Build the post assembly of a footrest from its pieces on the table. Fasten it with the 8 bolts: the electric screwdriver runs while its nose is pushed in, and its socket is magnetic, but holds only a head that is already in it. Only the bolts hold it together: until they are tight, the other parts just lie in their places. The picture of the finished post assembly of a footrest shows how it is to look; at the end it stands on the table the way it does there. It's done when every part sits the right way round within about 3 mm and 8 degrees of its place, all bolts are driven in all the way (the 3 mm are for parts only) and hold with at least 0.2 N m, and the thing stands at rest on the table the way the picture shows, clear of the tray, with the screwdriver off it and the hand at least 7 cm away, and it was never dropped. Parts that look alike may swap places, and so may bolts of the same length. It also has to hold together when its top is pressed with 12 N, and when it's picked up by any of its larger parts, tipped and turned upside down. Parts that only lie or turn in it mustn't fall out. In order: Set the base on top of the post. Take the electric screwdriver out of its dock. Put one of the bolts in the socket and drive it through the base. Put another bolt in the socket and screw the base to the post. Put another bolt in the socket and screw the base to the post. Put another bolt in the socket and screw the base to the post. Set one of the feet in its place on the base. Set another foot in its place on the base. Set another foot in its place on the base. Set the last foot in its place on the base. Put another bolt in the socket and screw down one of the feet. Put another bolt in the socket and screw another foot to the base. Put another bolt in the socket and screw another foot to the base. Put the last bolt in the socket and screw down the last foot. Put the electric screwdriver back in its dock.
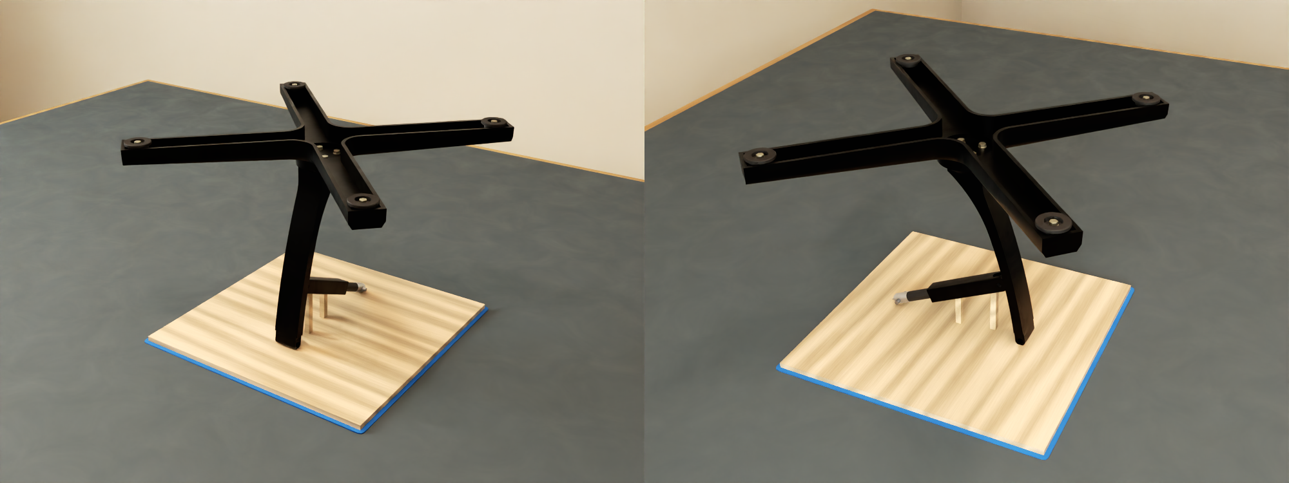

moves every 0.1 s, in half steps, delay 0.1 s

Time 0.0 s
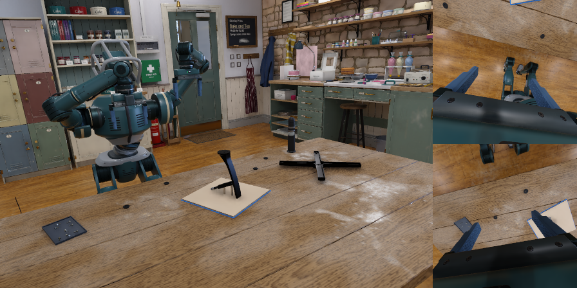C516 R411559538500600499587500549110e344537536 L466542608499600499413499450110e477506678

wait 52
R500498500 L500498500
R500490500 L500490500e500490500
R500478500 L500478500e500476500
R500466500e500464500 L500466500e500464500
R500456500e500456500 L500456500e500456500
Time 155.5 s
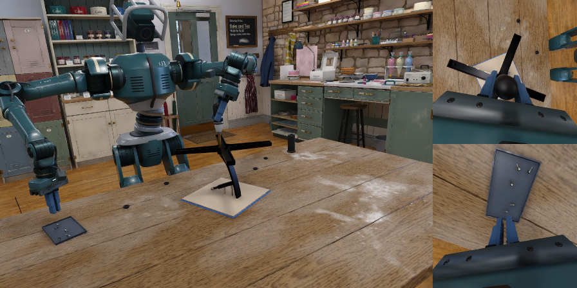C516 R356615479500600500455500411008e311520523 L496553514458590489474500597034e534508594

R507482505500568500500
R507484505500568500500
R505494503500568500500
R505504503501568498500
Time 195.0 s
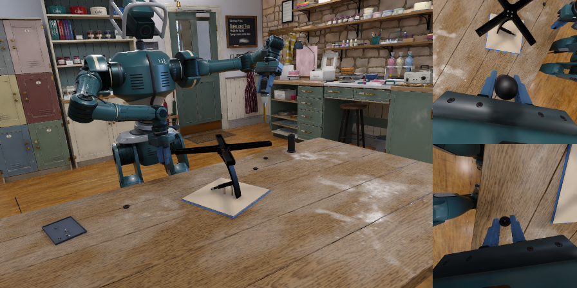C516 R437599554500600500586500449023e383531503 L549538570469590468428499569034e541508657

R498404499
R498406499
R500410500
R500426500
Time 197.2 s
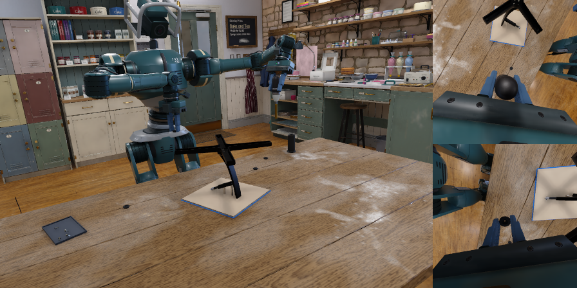C516 R453572563499600500586500449023e401515510 L565538579469590468428499569034e557508666

B500536500
B500537500
B500538500
B500539500
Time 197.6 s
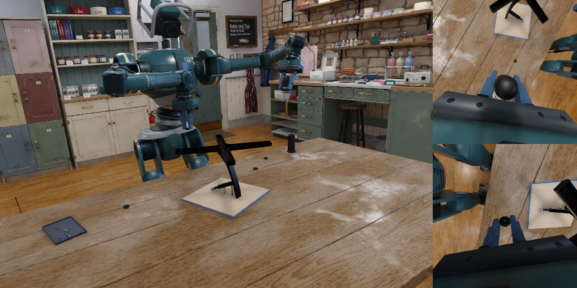C516 R467572571499600500586500449023e414515517 L579538587469590468428499569034e571508674

B500541500
B500541500
B500540500
B500539500
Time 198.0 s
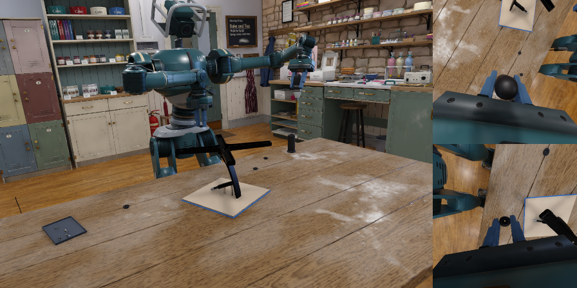C516 R482572580499600499586500449023e429515526 L594538596469590468428499569034e586508683

B500539500
B500538500
B500537500
B500535500
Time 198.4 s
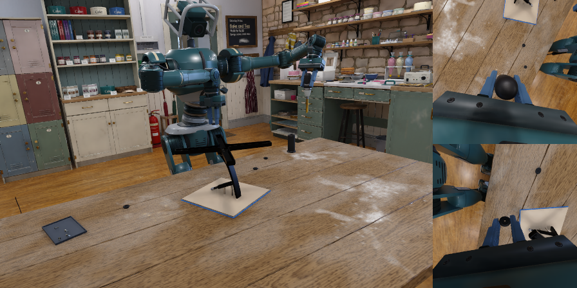C516 R496572588499600500586500449023e443515534 L608538604469590468428499569034e599508690

B500532500
B500529500
B500527500
B500524500
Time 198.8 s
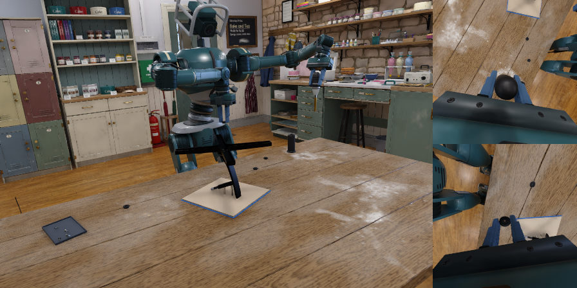C516 R506572594499600500586500449023e454515540 L619538610469590468428499569034e610508697

B500521500
B500517500
B500514500
B500511500
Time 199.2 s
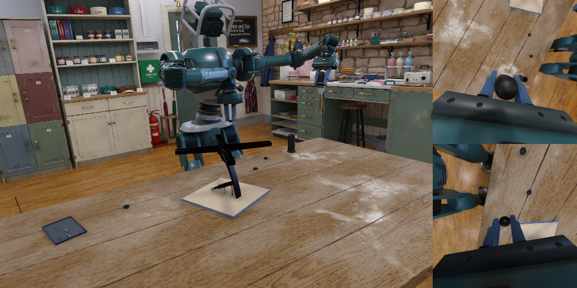C516 R513572598499600500586500449023e461515544 L625538614469590468428499569034e617508701

B500507500
hold
hold
hold
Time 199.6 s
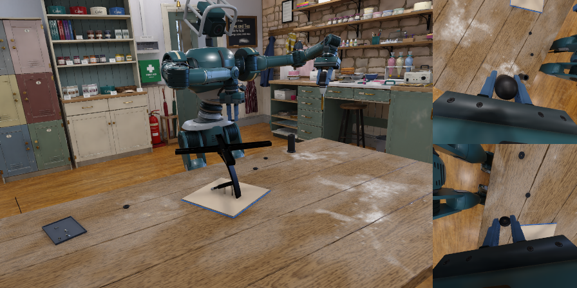C516 R515572598499600500586500449023e462515545 L627538615469590468428499569034e619508701

hold
hold
hold
hold
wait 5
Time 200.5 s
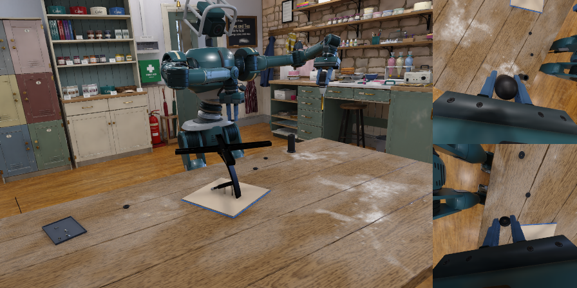C516 R515572598499600500586500449023e462515545 L627538615469590468428499569034e619508701

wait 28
R499500497
R495498487
R486498471
R476496450
R470494431
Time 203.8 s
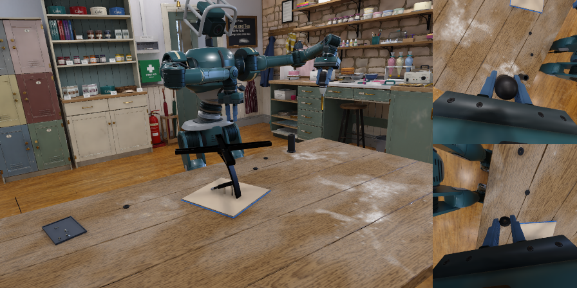C516 R512571593499600500586500449023e455514544 L627538615469590468428499569034e619508701

R465492420
R464492418
R464492415
R464494415
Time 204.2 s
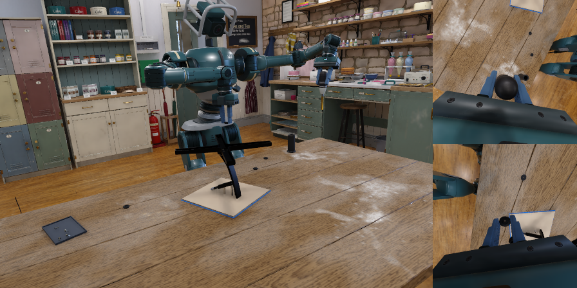C516 R505570576500600500586500449023e437513543 L627538615469590468428499569034e619508701

R465498416
R467504424
R474516439
R480524458
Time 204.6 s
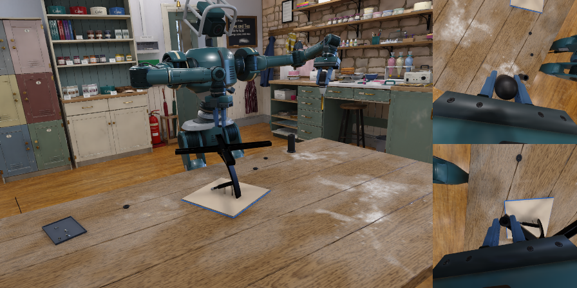C516 R498571560500600500586500449023e425513546 L627538615469590468428499569034e619508701

R490522479
R497518493
R500512500
R501508503
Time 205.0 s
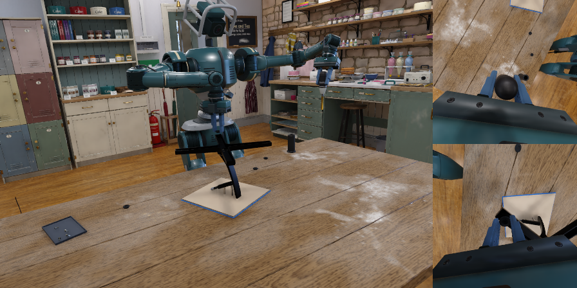C516 R497575557499600499586500449023e423515546 L627538615469590468428499569034e619508701

hold
R500502500
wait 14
R499502502
R501504503
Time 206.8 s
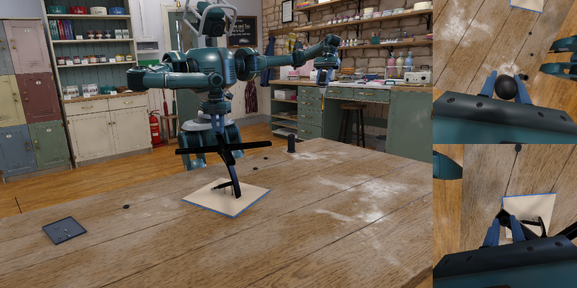C516 R497575557499600499586500449023e423515546 L627538615469590468428499569034e619508701

R501508503
R501510503
R501508503
R501506503
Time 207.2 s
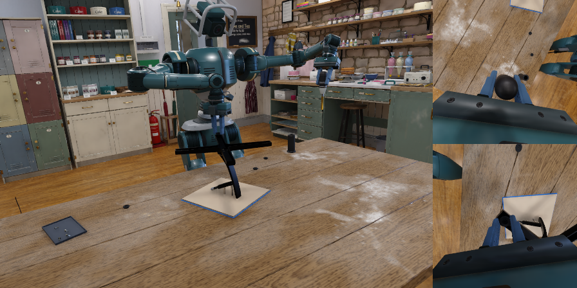C516 R497577558499600499586500449023e423516546 L627538615469590468428499569034e619508701

R499504502
R499504502
hold
R500502500
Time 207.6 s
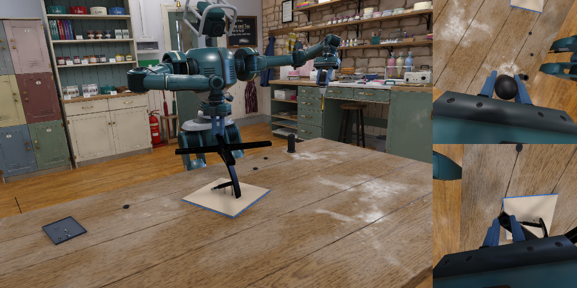C516 R497578558499600499586500449023e423516546 L627538615469590468428499569034e619508701

hold
hold
hold
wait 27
R498500499500500500514
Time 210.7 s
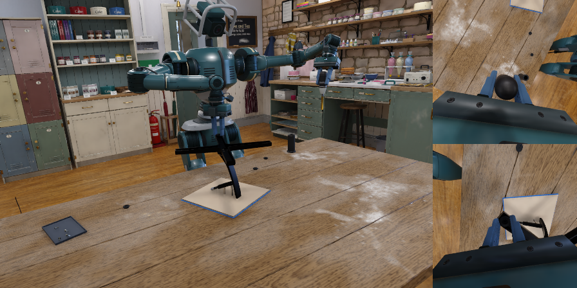C516 R497578558499600499586500449023e423516546 L627538615469590468428499569034e619508701

R498500499500500500511 L507498505
L516498508
L532498517
L545500526
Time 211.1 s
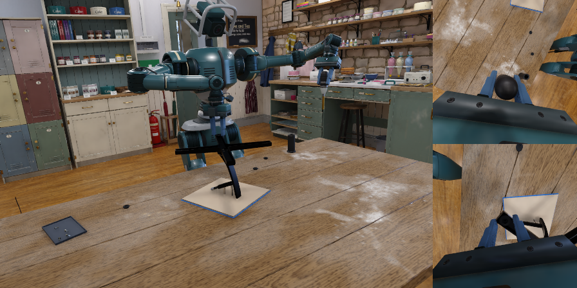C516 R497578558499600499586500449034e423516546 L630538616469590468428499569034e618508702

L555500533
L558498532
L557498529
L554498527
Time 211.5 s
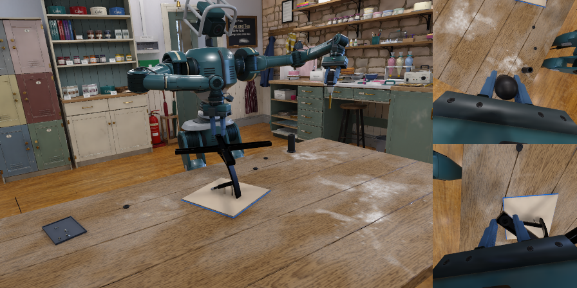C516 R497578558499600499586500449034e423516546 L642538623469590468428499569034e618508702

R502496501 L543498522
R502490501500500500504 L530498516
R509478508501504498500 L516498508
R518468520502506497500e513482495 L505498503
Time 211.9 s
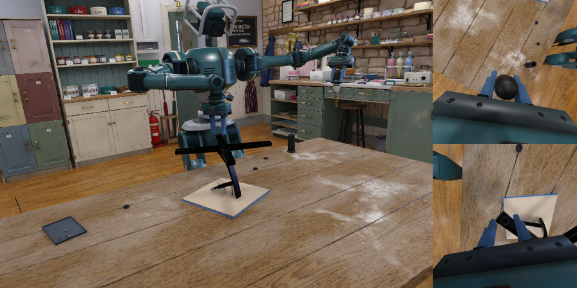C516 R497576558500600500585500448038e424515546 L649538626469590468428500569034e619508701

R536470536505510493500
R552482552507514493500
R561502563508518491500
R564518566508518491500
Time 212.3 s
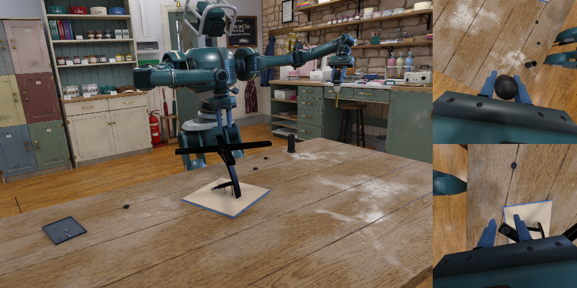C516 R507572568505600504580498440038e433515544 L649538626469590468428500569034e619508701

R563536564508518491500
R560548561508516491500
R557554558507516490500
R557556558507518490500
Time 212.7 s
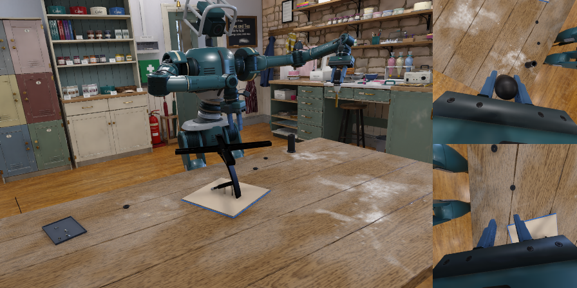C516 R520581581511599508572498430038e446523544 L649538626469590468428500569034e619508701

R555556557508518488500e553542512
R557556558508516488500
R558554557508516491500
R557556558508516491500
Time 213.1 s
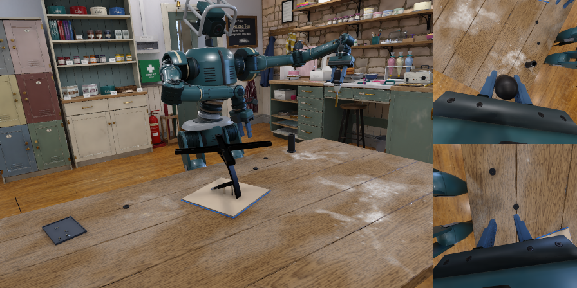C516 R532593594519597512562498422038e458532547 L649538626469590468428500569034e619508701

R557556556507518490500
R557556556507518490500
R557556556507518490500
R557558556508516488500
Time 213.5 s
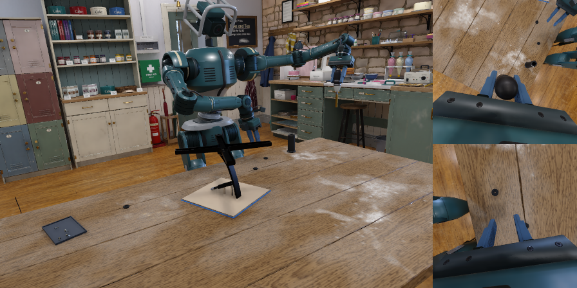C516 R545605606527595514552498414038e468544554 L649538626469590468428500569034e619508701

R556560553508516488500
R549560548508516491500
R538558540506514492500
R527550528503510495500
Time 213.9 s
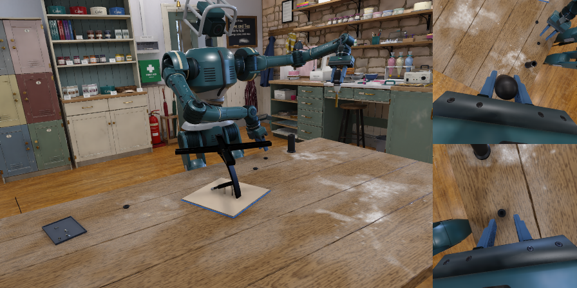C516 R555617616535592516542500409038e475555564 L649538626469590468428500569034e619508701

R516536516502506497500
R507522505
R501514498
R498508499
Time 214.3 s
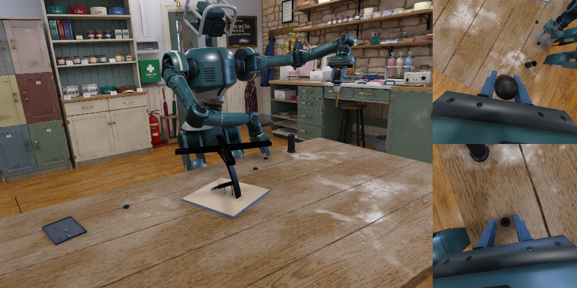C516 R557623618536592516539501408038e476558568 L649538626469590468428500569034e619508701

R500504500
R500504500
hold
hold
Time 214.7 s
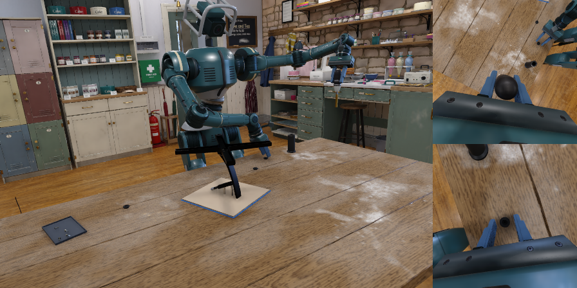C516 R557624618536592516539501408038e475559568 L649538626469590468428500569034e619508701

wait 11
R500502500
R499504502
R499508502
R499510502
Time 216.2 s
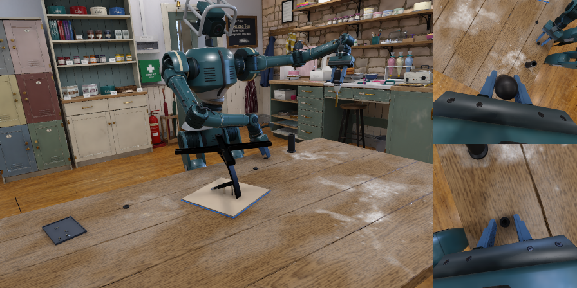C516 R557625618536592516539501408038e475559568 L649538626469590468428500569034e619508701

R501510503
R501508503
hold
R500504500
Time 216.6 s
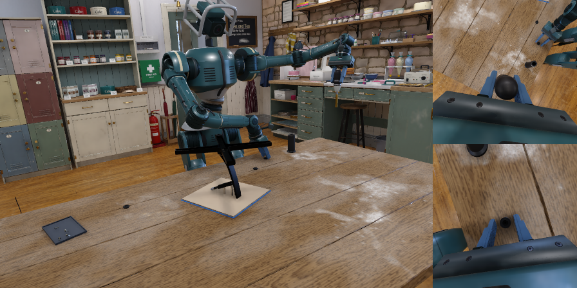C516 R557626618536592516539501408038e475560569 L649538626469590468428500569034e619508701

R500504500
hold
R498502499
R498500499500500500472
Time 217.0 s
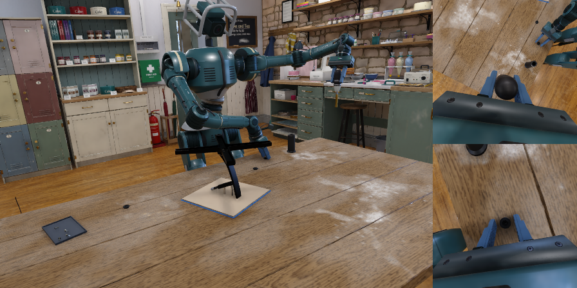C516 R557627618536592516539501408038e475560569 L649538626469590468428500569034e619508701

hold
R500500500
hold
hold
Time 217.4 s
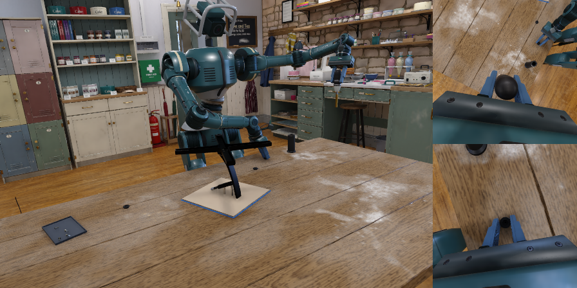C516 R557627618536592516539501408023e475560569 L649538626469590468428500569034e619508701

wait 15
R500498500
R499492497500502500500
R497480491500504500500
R491462474500510500500
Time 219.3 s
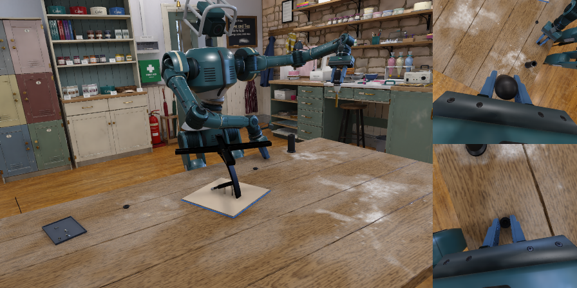C516 R557625617537592516538501408023e475559568 L649538626469590468428500569034e619508701

R484448455500516500500
R480440438500520500500
R475438427500520500500e458464455
R474442422500520500500
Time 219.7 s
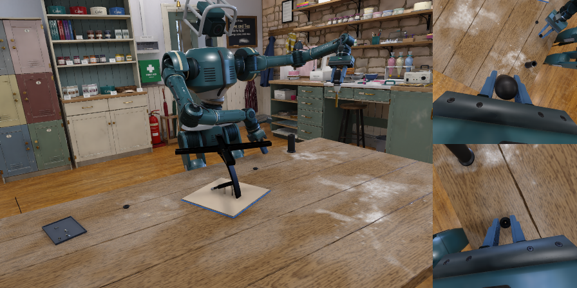C516 R553613606539592511526500403023e468554560 L649538626469590468428500569034e619508701

R472446420500522500500
R472450420500522500500
R472452420500520500500
R472452420500520500500
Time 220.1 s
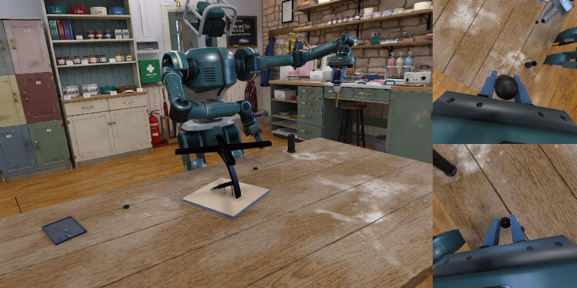C516 R547602589540591505511501401023e457547553 L649538626469590468428500569034e619508701

R470454419499520502500
R473454419499520502500
R473452419500520500500
R473452419500520500500e458460483
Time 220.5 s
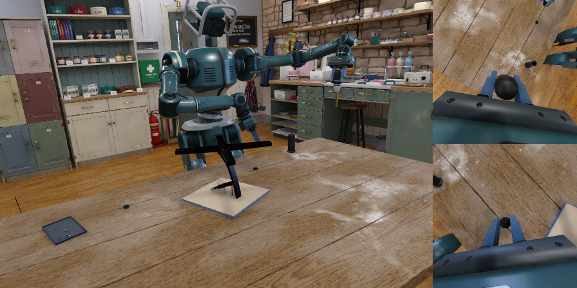C516 R542592572540592499496501400023e447540549 L649538626469590468428500569034e619508701

R473452419500520500500
R472452420500520500500
R469452421500520500500
R470450419500522500500
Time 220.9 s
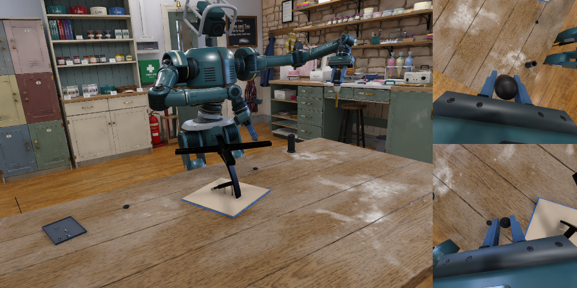C516 R536582555540592493482501402023e439533547 L649538626469590468428500569034e619508701

R470452419500522500500
R470456419499520502500
R471460418499520502500
R471468415500520500500
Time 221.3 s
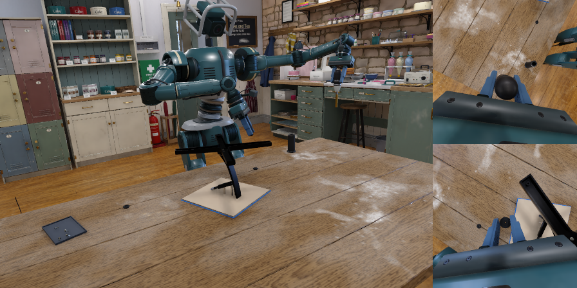C516 R530573538538592487467500406023e433527546 L649538626469590468428500569034e619508701

R468478413500520500500
R467486410498520499500
R468492408498522499500
R467496407500522500500
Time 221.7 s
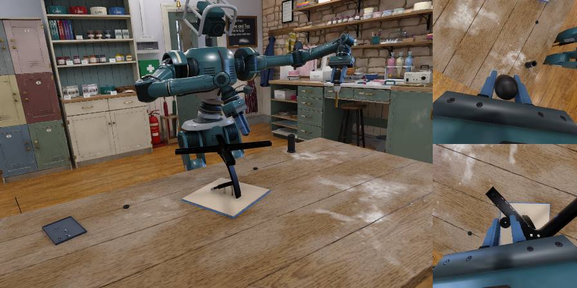C516 R523569519536592482453501412023e430525546 L649538626469590468428500569034e619508701

R465496406500520500500
R465496406500520500500
R465496406499520502500
R467494407497520501500
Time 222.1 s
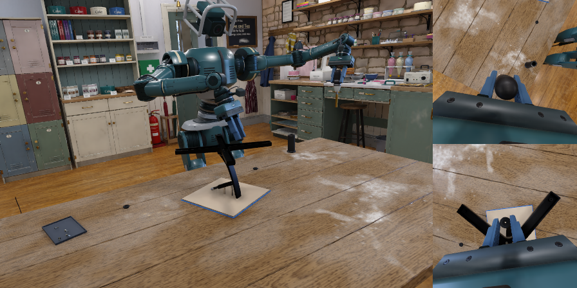C516 R516569500532592477441501419023e431524546 L649538626469590468428500569034e619508701

R467496407498522499500
R465504409498522499500
R468512415500520500500
R475518434499514502500
